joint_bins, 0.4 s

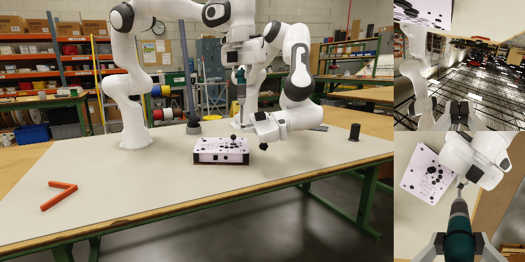R joints 3 16 39 96 -11 72 -56, 559 23 1130, 0 0 -100, 98 17 1, 34. L joints -17 43 35 109 62 71 49, 563 35 928, -37 -92 -15, 92 -34 -16, 2. Camera 1278 -384 1172, -91 29 -29, 32 95 -5

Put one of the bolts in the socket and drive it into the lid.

128 128 128 128 128 128 128 0 129 126 127 127 128 132 146 0
